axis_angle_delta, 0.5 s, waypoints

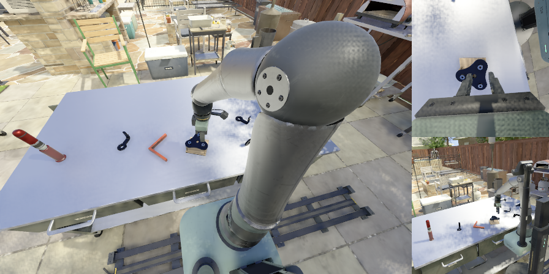R 406 50 145, -1 0 -100, -94 34 1, 38. Base. Head -13 52. Camera 5 133 651, 60 -14 -78, -23 -97 0

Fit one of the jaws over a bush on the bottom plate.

position: 0.1 0.1 0.8; rotation: -0.21 0.97 -0.09 0.2
base: 0.0 0.1 0.0
